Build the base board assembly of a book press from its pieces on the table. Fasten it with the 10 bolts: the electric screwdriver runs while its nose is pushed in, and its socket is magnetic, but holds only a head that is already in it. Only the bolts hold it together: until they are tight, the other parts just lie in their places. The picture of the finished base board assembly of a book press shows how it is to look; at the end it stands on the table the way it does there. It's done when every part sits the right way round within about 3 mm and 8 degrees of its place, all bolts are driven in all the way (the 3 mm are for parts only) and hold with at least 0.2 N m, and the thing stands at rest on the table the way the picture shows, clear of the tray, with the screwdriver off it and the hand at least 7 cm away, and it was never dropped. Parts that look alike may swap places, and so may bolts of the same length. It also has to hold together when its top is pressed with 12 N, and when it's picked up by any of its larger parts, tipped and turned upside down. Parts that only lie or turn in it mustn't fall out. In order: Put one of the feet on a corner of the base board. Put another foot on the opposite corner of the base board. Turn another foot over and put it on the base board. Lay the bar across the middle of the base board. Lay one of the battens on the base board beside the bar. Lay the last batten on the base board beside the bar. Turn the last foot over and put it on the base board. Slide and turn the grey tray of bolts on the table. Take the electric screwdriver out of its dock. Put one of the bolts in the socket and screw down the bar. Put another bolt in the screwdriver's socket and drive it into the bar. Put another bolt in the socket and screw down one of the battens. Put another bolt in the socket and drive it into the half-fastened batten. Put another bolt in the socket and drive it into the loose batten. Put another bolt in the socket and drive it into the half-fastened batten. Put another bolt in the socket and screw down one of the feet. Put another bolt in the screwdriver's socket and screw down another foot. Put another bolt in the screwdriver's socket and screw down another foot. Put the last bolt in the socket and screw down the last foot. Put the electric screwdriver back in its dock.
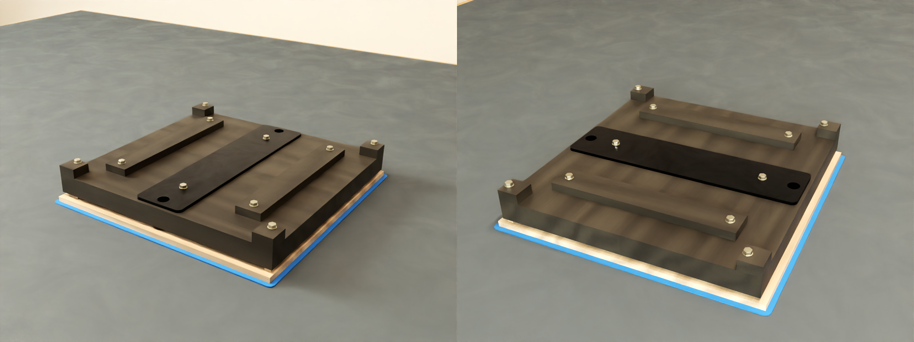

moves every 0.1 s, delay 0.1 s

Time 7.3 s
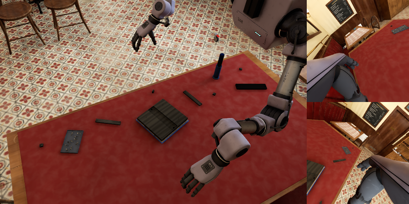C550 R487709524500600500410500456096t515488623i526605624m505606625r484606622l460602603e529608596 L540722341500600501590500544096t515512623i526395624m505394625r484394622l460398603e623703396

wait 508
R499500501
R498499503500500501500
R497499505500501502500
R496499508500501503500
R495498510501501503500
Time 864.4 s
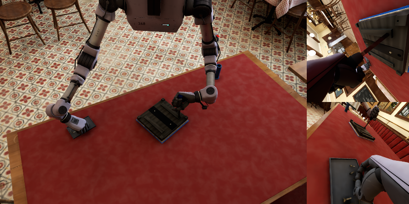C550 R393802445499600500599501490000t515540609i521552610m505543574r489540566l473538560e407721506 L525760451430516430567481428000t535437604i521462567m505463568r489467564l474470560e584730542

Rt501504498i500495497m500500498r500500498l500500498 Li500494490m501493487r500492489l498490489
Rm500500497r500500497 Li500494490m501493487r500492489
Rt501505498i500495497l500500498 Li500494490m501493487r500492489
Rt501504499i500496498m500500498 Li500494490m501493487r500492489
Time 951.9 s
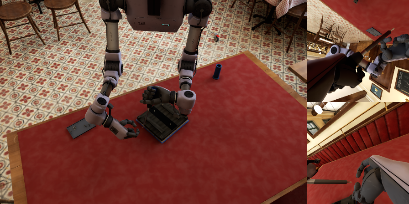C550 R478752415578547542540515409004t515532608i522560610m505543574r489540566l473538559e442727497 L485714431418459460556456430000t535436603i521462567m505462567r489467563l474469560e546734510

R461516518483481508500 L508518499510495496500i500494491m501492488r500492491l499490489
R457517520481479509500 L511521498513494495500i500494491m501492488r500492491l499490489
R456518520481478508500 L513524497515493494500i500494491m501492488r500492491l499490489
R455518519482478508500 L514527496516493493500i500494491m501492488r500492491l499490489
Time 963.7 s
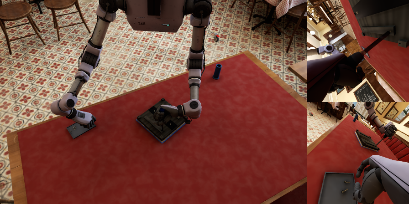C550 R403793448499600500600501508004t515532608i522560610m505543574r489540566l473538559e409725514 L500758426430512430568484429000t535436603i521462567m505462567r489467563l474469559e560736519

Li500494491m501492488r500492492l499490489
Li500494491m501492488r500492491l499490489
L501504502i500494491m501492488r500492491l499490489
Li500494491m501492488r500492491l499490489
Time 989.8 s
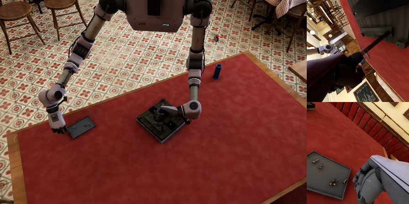C550 R372792438500600500544500410000t520544585i521550625m505543574r489540566l473538559e394719527 L500759426430512430568484429000t535436603i521462567m505462567r489467563l474469559e559736518

Li499494491m502492488r501492491l499490489
Li499494491m502492488r501492491l499490489
Li499494491m502492488r501492492l499490489
Li499494491m502492488r501492492l499490489
R501501501 Li499494491m502492488r501492492l499490489
R503504504 Li499494491m502492488r501492492l499490489
R505508507 Li499494491m502492488r501492492l499490489
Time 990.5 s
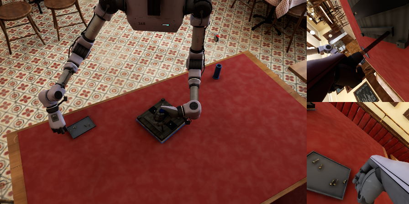C550 R372792438500600500544500410000t521544581i520547624m505543574r489540566l473538559e394719527 L500759426430512430568484429000t535436603i521462567m505462567r489467563l474469559e559736518

R504509507 Li499494491m502492488r501492492l499490489
R503507504 Li499494491m502492488r501492492l499490489
R501506501 Li499494491m502492488r501492492l499490489
R501507501 Li499494491m502492488r501492492l499490489
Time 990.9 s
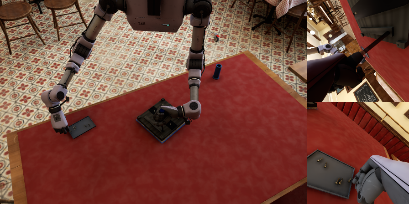C550 R373795440500600500544500410000t521544581i520547624m505543574r489540566l473538559e395720528 L500759426430512430568484429000t535436603i521462567m505462567r489467563l474469559e559736518

R502506501 Li499494491m502492488r501492492l499490489
R504504502 Li499494491m502492488r501492492l499490489
R505503503 Li499494491m502492488r501492492l499490489
R505503504 Li499494491m502492488r501492492l499490489
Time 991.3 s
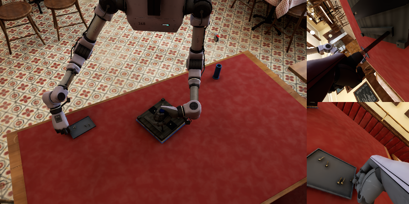C550 R375797440500600500544500410000t521544581i520547624m505543574r489540566l473538559e396721528 L500759426430512430568484429000t535436603i521462567m505462567r489467563l474469559e559736518

R506503503 Li499494491m502492488r501492492l499490489
R507503503 Li499494491m502492488r501492492l499490489
R507501502 Li499494491m502492488r501492492l499490489
R506500501 Li499494491m502492488r501492492l499490489
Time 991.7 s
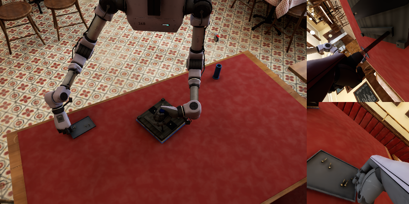C550 R377798441500600500543500410000t521544581i520547624m505543574r489540566l473538559e398722529 L500759426430512430568484429000t535436603i521462567m505462567r489467563l474469559e559736518

R505497500 Li499494491m502492488r501492492l499490489
R503494500 Li499494491m502492488r501492491l499490489
R501489501 Li499494491m502492488r501492491l499490489
R500486501 Li499494491m502492488r501492492l499490489
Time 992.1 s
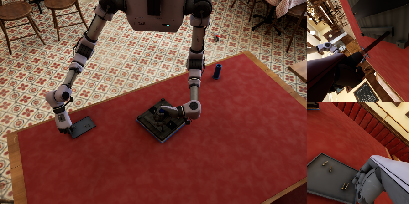C550 R379797441500600500543500410000t521544581i520547624m505543574r489540566l473538559e398722531 L500759426430512430568484429000t535436603i521462567m505462567r489467563l474469559e559736518

R500485501 Li499494491m502492488r501492492l499490489
R500486501 Li499494491m502492488r501492492l499490489
R500492501 Li499494491m502492488r501492492l499490489
R500498501 Li499494491m502492488r501492492l499490489
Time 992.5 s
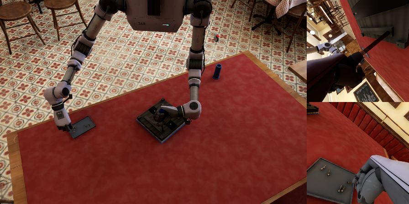C550 R379790441499600500544500410000t521544581i520547624m505543574r489540566l473538559e395720534 L500759426430512430568484429000t535436603i521462567m505462567r489467563l474469559e559736518

Li499494491m502492488r501492492l499490489
Li499494491m502492488r501492492l499490489
Li499494491m502492488r501492492l499490489
Li499494491m502492488r501492492l499490489
Li499494491m502492488r501492492l499490489
Li499494491m502492488r501492492l499490489
L501502503i499494491m502492488r501492492l499490489
L501496503i499494491m502492488r501492492l499490489
L501491503i499494491m502492488r501492492l499490489
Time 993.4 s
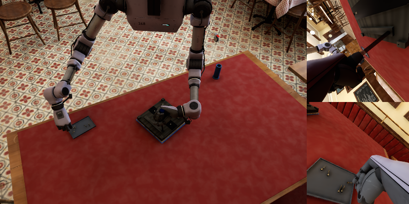C550 R379790441500600500544500410000t521544581i520547624m505543574r489540566l473538559e395720534 L500759426430512430568484429000t535436603i521462567m505462567r489467563l474469559e559736518

L501487502i499494491m502492488r501492492l499490489
L501483500i499494491m502492488r501492492l499490489
L500483499i499494491m502492488r501492492l499490489
L499488499i499494491m502492488r501492492l499490489
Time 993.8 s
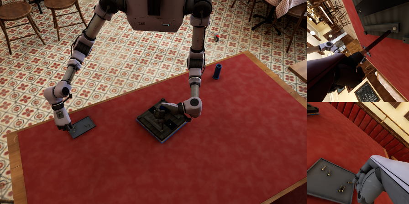C550 R379790441500600500544500410000t521544581i520547624m505543574r489540566l473538559e395720534 L500754427430511430568483429000t535436603i521462567m505462567r489467563l474469559e560736519

R500500500 L500495500i499494491m502492488r501492492l499490489
Li499494491m502492488r501492492l499490489
Li499494491m502492488r501492491l499490489
Li499494491m502492488r501492491l499490489
Li499494491m502492488r501492492l499490489
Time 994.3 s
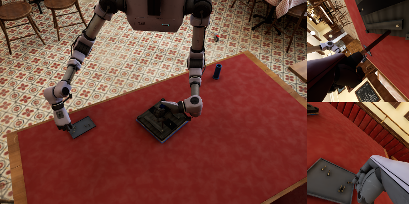C550 R379790441500600500544500410000t521544581i520547624m505543574r489540566l473538559e395720534 L500751427429511430568483429000t535436603i521462567m505462567r489467563l474469559e560736519

Rt500500502i500503501 Li499494491m502492488r501492492l499490489
Rt499498517i501517504 Li499494491m502492488r501492492l499490489
Rt497481538i503537505 Li499494491m502492488r501492492l499490489
Rt496458539i505548500 Li499494491m502492488r501492492l499490489
Rt496449522i504539495 Li499494491m502492488r501492492l499490489
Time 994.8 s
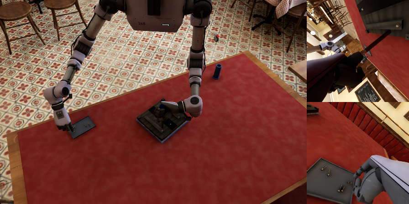C550 R379790441500600500544500410010t518534611i523575630m505543574r489540566l473538559e395720534 L500751427429511430568483429000t535436603i521462567m505462567r489467563l474469559e560736519

Rt498465505 Li499494491m502492488r501492492l499490489
Rt499484498 Li499494491m502492488r501492492l499490489
Rt500493499 Li499494491m502492488r501492492l499490489
Li499494491m502492488r501492492l499490489
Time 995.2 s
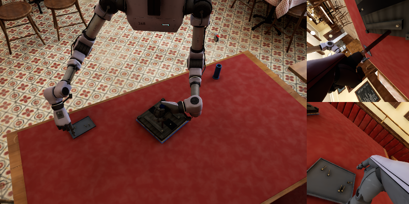C550 R379790441500600500544500410066t515491623i525601626m505543574r489540566l473538559e395720534 L500751427429511430568483429000t535436603i521462567m505462567r489467563l474469559e560736519

Li499494491m502492488r501492492l499490489
Rt500506502i500501500 Li499494491m502492488r501492492l499490489
Rt500510502i500498500 Li499494491m502492488r501492492l499490489
Rt500512501i500494500 Li499494491m502492488r501492492l499490489
Rt499511499i499491500 Li499494491m502492488r501492492l499490489
Rt499509495i499491498 Li499494491m502492488r501492492l499490489
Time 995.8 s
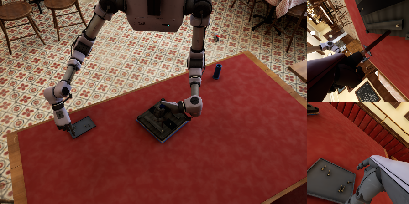C550 R379790441500600500544500410058t516498625i525597626m505543574r489540566l473538559e395720534 L500751427429511430568483429000t535436603i521462567m505462567r489467563l474469559e560736519

Rt500509491i499491494 Li499494491m502492488r501492492l499490489
Rt501509487i500491489 Li499494491m502492488r501492492l499490489
Rt501509489i500491487 Li499494491m502492488r501492492l499490489
Rt500510493i499491490 Li499494491m502492488r501492492l499490489
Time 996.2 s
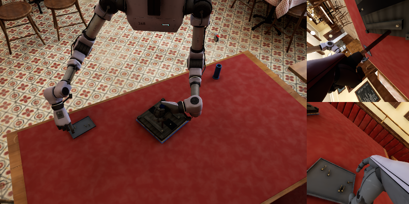C550 R379790441500600500544500410037t515511616i524583619m505543574r489540566l473538559e395720534 L500751427429511430568483429000t535436603i521462567m505462567r489467563l474469559e560736519

Rt499510497i499491495 Li499494491m502492488r501492492l499490489
Rt500510499i499490499 Li499494491m502492488r501492492l499490488
Rt500510500i499490500 Li499494491m502492488r501492492l499490488
Rt500508500i499490500 Li499494491m502492488r501492492l499490489
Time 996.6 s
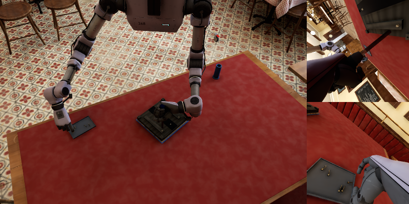C550 R379790441500600500544500410019t515523609i523571610m505543574r489540566l473538559e395720534 L500751427429511430568483429000t535436603i521462567m505462567r489467563l474469559e560736519

Ri500495500 Li499494491m502492488r501492492l499490489
Rt500500499i500499499 Li499494491m502492488r501492492l499490489
Rt501499498i500493497m500500499r500500499l500500499 Li499494491m502492488r501492492l499490489
Rt502508495i499485492m500500497r500500497l500500497 Li499494491m502492488r501492492l499490489
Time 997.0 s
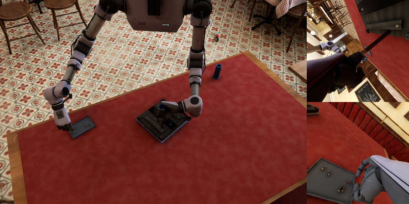C550 R379790441500600500544500410007t515531609i522563610m505543574r489540566l473538559e395720534 L500751427429511430568483429000t535436603i521462567m505462567r489467563l474469559e560736519

Rt502516492i498481489 Li499494491m502492488r501492492l499490489
Rt499500502i500506503m500500502r500500502l500500501 Li499494491m502492488r501492492l499490489
R498503497m500500503r500500503 Li499494491m502492488r501492492l499490489
R497506493500499500500 Li499494491m502492488r501492492l499490489
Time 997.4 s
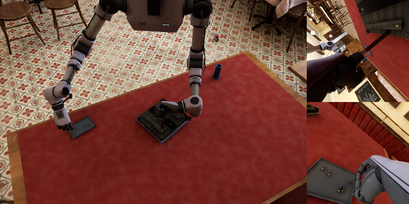C550 R379790441500600500544500410000t517538605i521551604m505543572r489540564l473538557e395720534 L500751427429511430568483429000t535436603i521462567m505462567r489467563l474469559e560736519

R496506491500498500500i500503502l500500501 Li499494491m502492488r501492492l499490489
R496505491500498500500 Li499494491m502492488r501492492l499490489
R498504494 Li499494491m502492488r501492492l499490489
Li499494491m502492488r501492492l499490489
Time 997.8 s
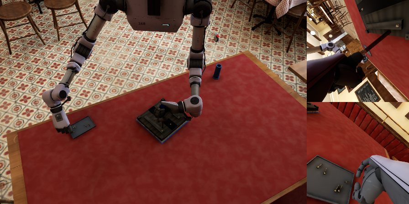C550 R377792438500600500545500411004t515532608i522561610m505543574r489540566l473538559e396721528 L500751427429511430568483429000t535436603i521462567m505462567r489467563l474469559e560736519

R500500500 Li499494491m502492488r501492492l499490489
Li499494491m502492488r501492492l499490489
Li499494491m502492488r501492492l499490489
Li499494491m502492488r501492492l499490489
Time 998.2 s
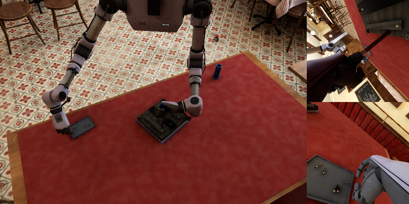C550 R377793437500600500546500411004t515532608i522560610m505543574r489540566l473538559e397721527 L500751427429511430568483429000t535436603i521462567m505462567r489467563l474469559e560736519

Li499494491m502492488r501492492l499490489
Li499494491m502492488r501492492l499490489
Li499494491m502492488r501492492l499490489
Li499494491m502492488r501492492l499490489
Li499494491m502492488r501492492l499490489
Li499494491m502492488r501492492l499490489
Li499494491m502492488r501492492l499490489
Li499494491m502492488r501492492l499490489
Li499494491m502492488r501492492l499490489
Li499494491m502492488r501492492l499490490
Li499494491m502492488r501492492l499490490
Li499494491m502492488r501492492l499490489
Li499494491m502492488r501492492l499490489
Li499494491m502492488r501492492l499490489
Li499494491m502492488r501492492l499490489
Li499494492m502492488r501492492l499490489
Li499494492m502492488r501492492l499490489
Li499494491m502492488r501492492l499490489
Li499494491m502492488r501492492l499490489
Li499494491m502492488r501492492l499490489
Li499494492m502492488r501492492l499490489
Li499494492m502492488r501492492l499490489
Li499494491m502492488r501492492l499490489
Li499494491m502492488r501492492l499490489
Li499494491m502492488r501492492l499490489
Li499494492m502492489r501492491l499490489
Li499494492m502492489r501492491l499490489
Li499494491m502492488r501492492l499490489
Li499494491m502492488r501492492l499490489
Li499494491m502492488r501492492l499490489
Li499494492m502492488r501492492l499490489
Li499494492m502492488r501492492l499490489
Li499494492m502492488r501492492l499490489
Li499494491m502492488r501492492l499490489
Li499494491m502492488r501492492l499490489
Li499494491m502492488r501492492l499490489
Li499494492m502492488r501492492l499490489
Li499494492m502492488r501492492l499490489
Li499494492m502492488r501492492l499490489
Li499494491m502492488r501492491l499490489
Li499494491m502492488r501492491l499490489
Li499494491m502492488r501492492l499490489
Li499494492m502492488r501492492l499490489
Li499494492m502492488r501492492l499490489
Li499494492m502492488r501492492l499490489
Li499494491m502492488r501492492l499490489
Li499494491m502492488r501492492l499490488
R500501500500499500500 Li499494492m502492488r501492492l499490488
R502506501500497500500 Li499494492m502492488r501492492l499490489
